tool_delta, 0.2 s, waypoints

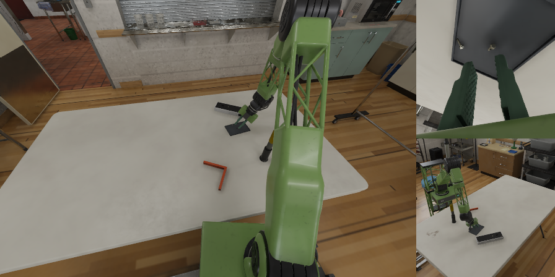R 193 718 760, -50 86 -6, 73 39 -56, 24. Base. Head 2 48. Camera 747, 0 74 67, 100 0 0

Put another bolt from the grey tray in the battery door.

R500499501511487523500
